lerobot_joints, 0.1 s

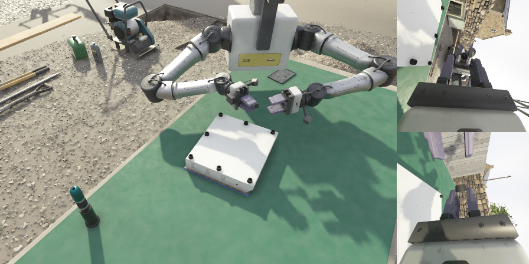R joints 57 52 -64 139 -2 -52 -18, 491 -118 215, 87 50 0, 0 0 100, 18. L joints 91 39 -97 116 20 0 -21, 490 -33 213, 22 -97 -10, 5 -9 99, 36. Torso joints 169. Base. Camera 1295 -343 878, -71 2 -70, 4 100 -1
{"right_j1.pos": 57.1, "right_j2.pos": 52.0, "right_j3.pos": -63.6, "right_j4.pos": 139.1, "right_j5.pos": -2.4, "right_j6.pos": -52.1, "right_j7.pos": -18.2, "right_grip.pos": 19, "left_j1.pos": 90.5, "left_j2.pos": 38.6, "left_j3.pos": -96.7, "left_j4.pos": 116.0, "left_j5.pos": 20.4, "left_j6.pos": -0.2, "left_j7.pos": -20.9, "left_grip.pos": 39, "t1.pos": 168.7, "forward.pos": 0.0, "left.pos": 0.0, "turn_left.pos": 0.0}

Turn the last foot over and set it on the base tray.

{"right_j1.pos": 57.1, "right_j2.pos": 52.1, "right_j3.pos": -63.5, "right_j4.pos": 139.1, "right_j5.pos": -2.4, "right_j6.pos": -52.0, "right_j7.pos": -18.2, "right_grip.pos": 0, "left_j1.pos": 89.0, "left_j2.pos": 36.3, "left_j3.pos": -96.4, "left_j4.pos": 111.9, "left_j5.pos": 19.0, "left_j6.pos": 9.3, "left_j7.pos": -21.9, "left_grip.pos": 39, "t1.pos": 168.8, "forward.pos": -0.1, "left.pos": -0.1, "turn_left.pos": 0.0}
